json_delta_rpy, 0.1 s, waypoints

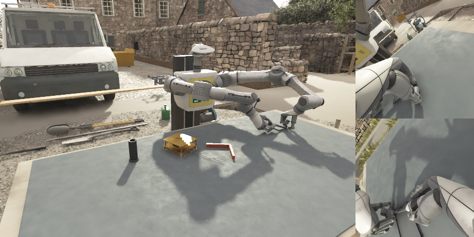R 583 231 37, 10 92 -37, 70 -33 -64, 19, tips 15 26 134, 27 63 135, 7 61 134, -12 47 60. L 611 357 5, 0 0 -100, 100 -4 0, 1, tips 18 -38 122, 19 -64 124, 7 -47 80, -11 -44 71. Base. Camera 1468 -893 549, -84 43 -33, 46 89 -1

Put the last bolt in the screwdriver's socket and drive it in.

{"right": {"position": {"x": 0.6, "y": 3.6, "z": -3.2}, "rotation": {"roll": -0.9, "pitch": 0.2, "yaw": -0.2}, "grip": 0.04, "thumb": {"thumb_x": -8.8, "thumb_y": 27.1, "thumb_z": -9.0}, "index": {"index_x": -4.0, "index_y": -15.4, "index_z": -6.1}, "middle": {"middle_x": -0.2, "middle_y": -4.0, "middle_z": -2.0}, "ring": {"ring_x": 1.0, "ring_y": -0.9, "ring_z": 0.0}}, "left": {"position": {"x": -0.1, "y": -0.5, "z": -0.2}, "rotation": {"roll": 0.4, "pitch": -0.6, "yaw": -0.1}, "grip": 0.02, "thumb": {"thumb_x": -0.3, "thumb_y": -0.2, "thumb_z": 0.0}, "index": {"index_x": 0.2, "index_y": 0.6, "index_z": -0.2}, "middle": {"middle_x": -0.5, "middle_y": 0.2, "middle_z": -0.2}, "ring": {"ring_x": 0.0, "ring_y": 0.0, "ring_z": 0.1}}, "base": {"forward": 0.3, "left": 0.6, "turn_left": 0.0}}
